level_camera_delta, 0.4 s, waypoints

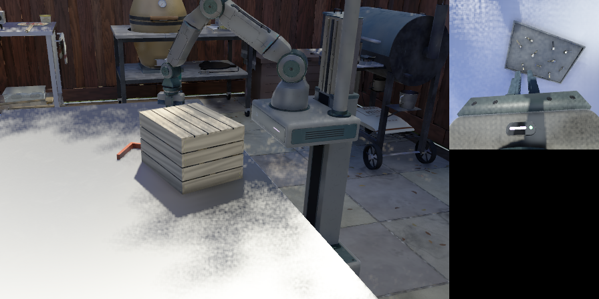R -224 629 1901, -1 100 0, 99 1 -16, 13. Base. Camera 662, 1 37 93, 100 -2 0

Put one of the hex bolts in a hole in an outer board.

R502510522500498500500 B500500500
